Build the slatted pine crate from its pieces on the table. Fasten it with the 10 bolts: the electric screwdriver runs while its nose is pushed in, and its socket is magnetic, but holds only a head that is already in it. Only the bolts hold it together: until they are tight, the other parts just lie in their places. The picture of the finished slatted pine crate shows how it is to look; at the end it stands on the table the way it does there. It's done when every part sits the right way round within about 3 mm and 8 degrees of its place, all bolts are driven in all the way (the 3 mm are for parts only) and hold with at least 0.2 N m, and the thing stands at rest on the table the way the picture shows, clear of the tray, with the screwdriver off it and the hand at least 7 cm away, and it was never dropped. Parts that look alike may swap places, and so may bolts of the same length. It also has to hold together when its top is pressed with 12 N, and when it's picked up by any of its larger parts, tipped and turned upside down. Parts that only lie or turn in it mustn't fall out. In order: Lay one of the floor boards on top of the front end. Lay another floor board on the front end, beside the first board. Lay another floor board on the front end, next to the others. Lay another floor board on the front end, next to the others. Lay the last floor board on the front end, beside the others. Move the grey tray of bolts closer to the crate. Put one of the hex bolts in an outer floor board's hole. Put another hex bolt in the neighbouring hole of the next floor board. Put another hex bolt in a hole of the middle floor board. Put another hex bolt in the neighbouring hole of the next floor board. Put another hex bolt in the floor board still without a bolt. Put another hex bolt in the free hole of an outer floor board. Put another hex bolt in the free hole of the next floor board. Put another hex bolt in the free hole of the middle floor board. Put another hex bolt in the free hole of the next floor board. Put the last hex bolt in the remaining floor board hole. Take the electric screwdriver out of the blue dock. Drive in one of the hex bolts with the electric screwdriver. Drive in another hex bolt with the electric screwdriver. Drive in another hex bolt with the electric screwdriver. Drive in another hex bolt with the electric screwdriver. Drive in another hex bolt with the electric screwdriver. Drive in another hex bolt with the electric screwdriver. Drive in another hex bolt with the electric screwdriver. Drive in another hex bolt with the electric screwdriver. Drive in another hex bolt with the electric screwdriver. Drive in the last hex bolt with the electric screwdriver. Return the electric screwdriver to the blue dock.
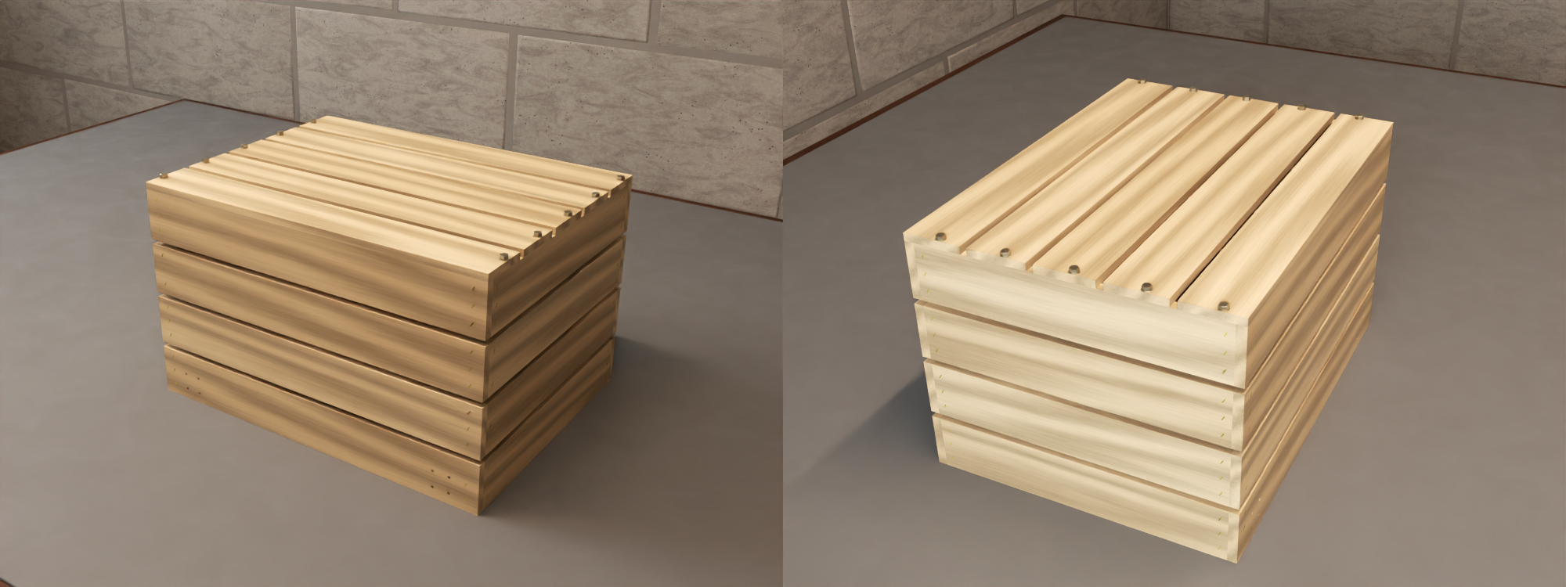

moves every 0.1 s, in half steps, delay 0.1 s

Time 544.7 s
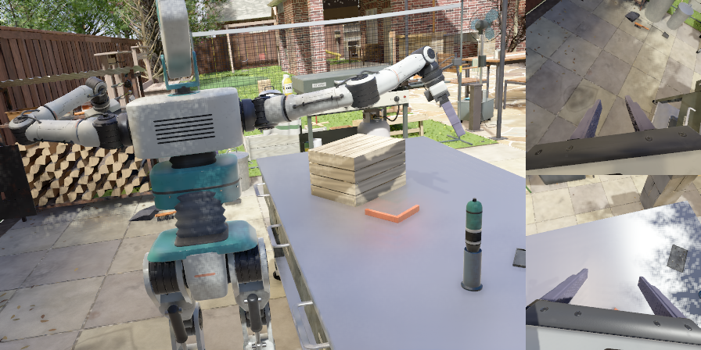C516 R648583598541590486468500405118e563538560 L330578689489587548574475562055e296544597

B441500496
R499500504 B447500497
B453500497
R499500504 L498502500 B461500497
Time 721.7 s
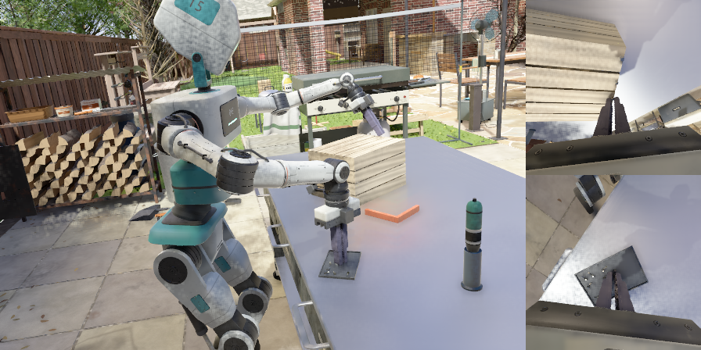C516 R533649528499600500581500559007e473564486 L607601698545584470558499582006e505562721

hold
hold
hold
hold
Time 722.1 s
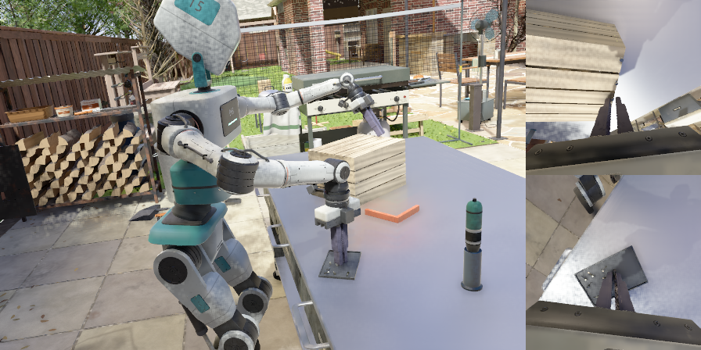C516 R533649528499600500581501559002e473564486 L607601698545584470558499582012e505562721

hold
hold
hold
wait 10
R498496500 L499498496
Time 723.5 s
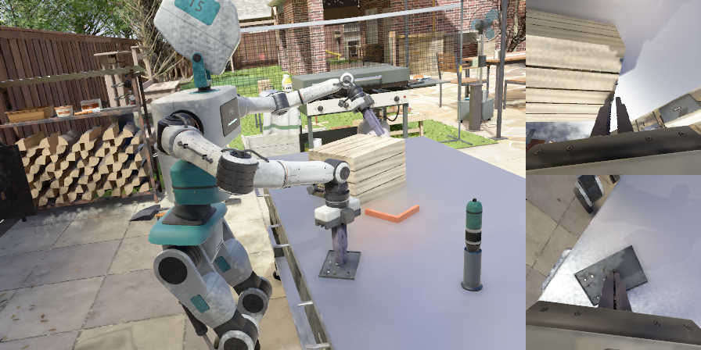C516 R533649528500600500581500559002e473564486 L607601698545584470558499582012e505562721

R498476502 L496480493502502502500
R507456515509508496500 L488468474502512502500
R515446538523520493500 L473472443505524503500
R520448555535528490500 L463482416507532505500
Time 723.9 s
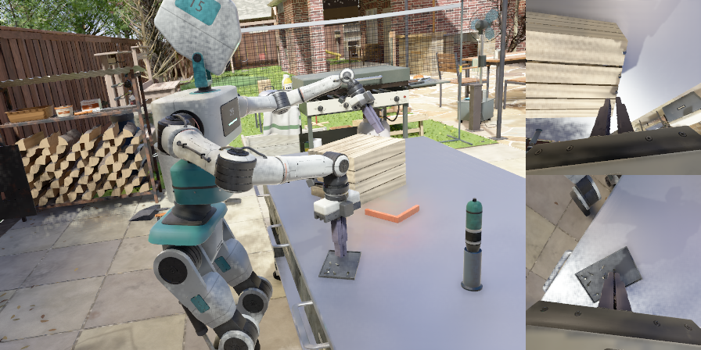C516 R534643530502600505584496555002e472563485 L605597694542585468563498578012e505561721

R525454564542532487500 L459488407508538507500
R525458568546534488500 L456488405508540507500
R526456570547532491500 L456488405505540505500
R528456572548532493500 L456488405505540503500
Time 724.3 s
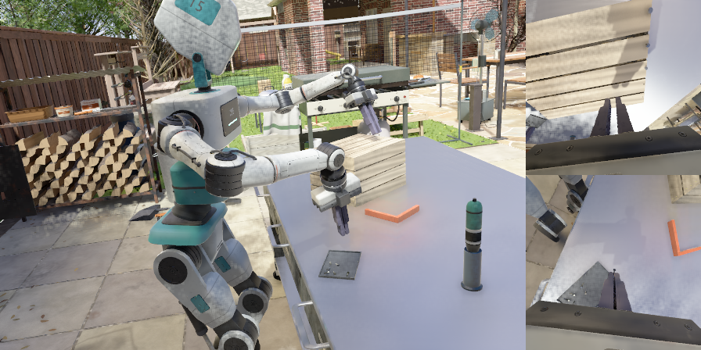C516 R540631546516591538593473524002e465564481 L595593671527589463584497553012e510560716

R528456570550532495500 L454488404503540503500
R525454568551528497500 L454488404501540504500
R525452566551526499500e485518495 L457488407501540504500
R525452568553524500500 L457486407499540504500
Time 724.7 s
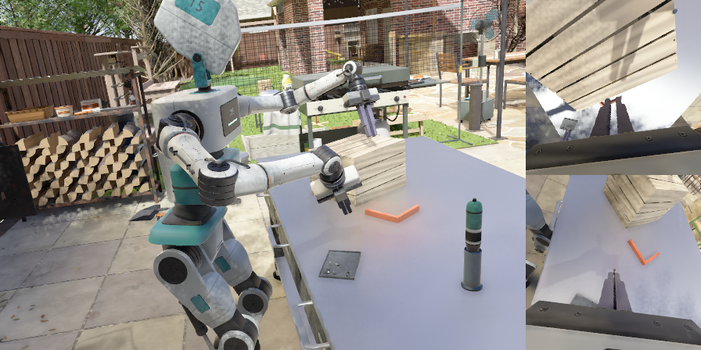C516 R545622560528574561595468495002e462568480 L586591652515590459596498529012e514560711

R527452566554522502500 L456486405497540503500
R527450566555520506500 L456486405497540503500
R525450564555518508500 L457488407497540503500
R525452566553516507500 L457488407494538501500
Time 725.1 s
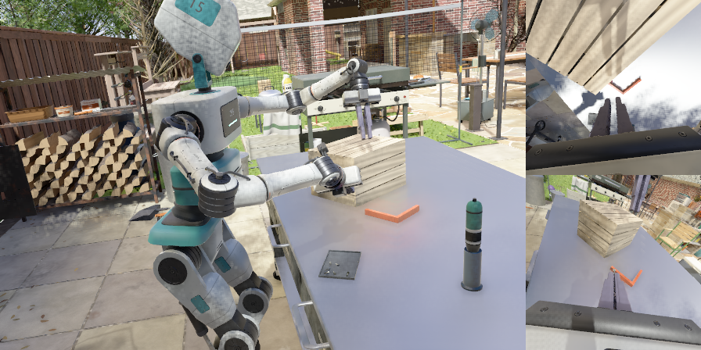C516 R551611574537546581593480468002e461574481 L576588631499590455600500498012e520559701

R528452570551512507500 L458488405492538502500
R528458570540508505500 L459490407492538502500
R528470563525506503500 L459496409492536502500
R524482552513504501500 L461506418492530500500
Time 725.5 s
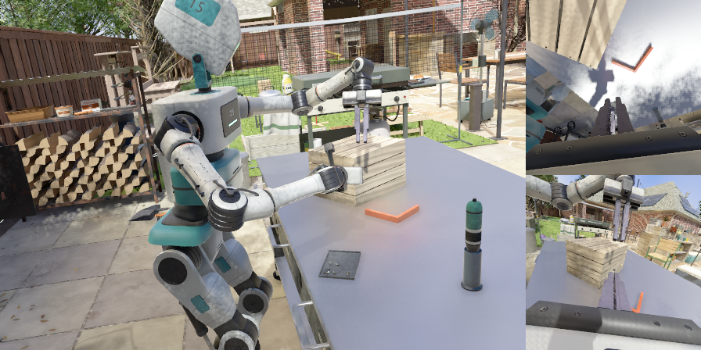C516 R557602589543519588590498457002e464586488 L567586611484587454595500469012e526559688

R517490537 L467518434494522499500
R509494523 L475526452496512501500
R502498510500500500500 L485528471
R500500502 L493520485498500500500
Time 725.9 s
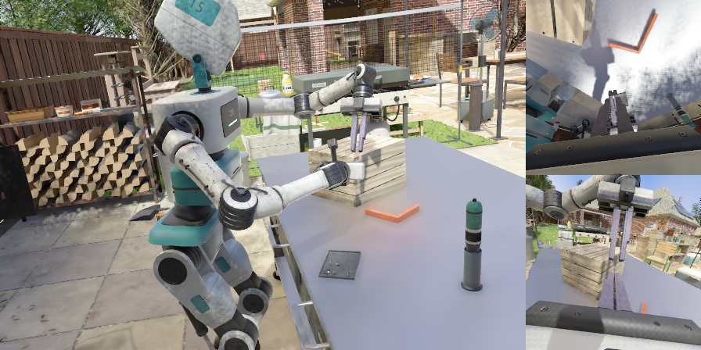C516 R560599596544516588590500456002e469588493 L560591597477585453590500456012e528562678

hold
hold
hold
hold
hold
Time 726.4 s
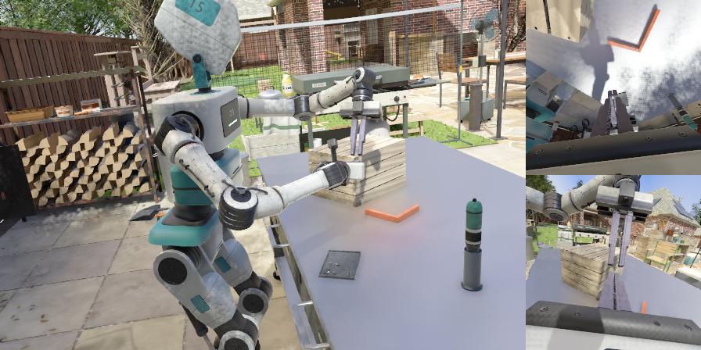C516 R560599596544516589590500456002e469588493 L560592596477585452590499456012e527562678

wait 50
L500504498
L496510493
L493512489
L494510491
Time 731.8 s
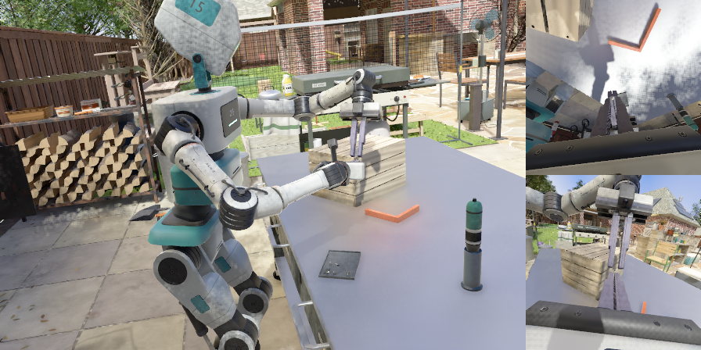C516 R560600596544516589590500456002e469588493 L559593595477585453590499456012e527563678

L497506497
L498504498
L500502500500502500488
L500500500
